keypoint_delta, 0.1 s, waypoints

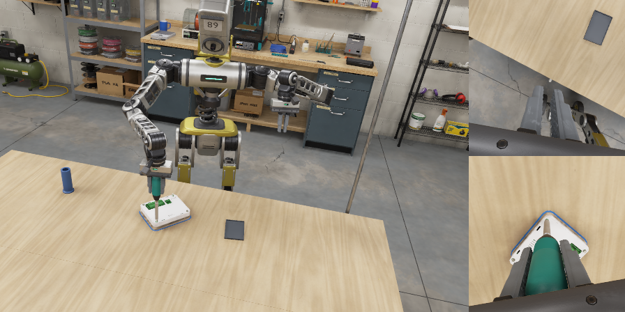R -214 849 1194, 0 100 0, -100 0 3, 34. L 259 668 1435, 1 98 -21, -100 0 -7, 11. Base. Camera 1036, 5 49 87, 100 -9 0

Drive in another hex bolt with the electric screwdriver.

R499506500468500501536500499 L500500501500500499500500499 B500500500
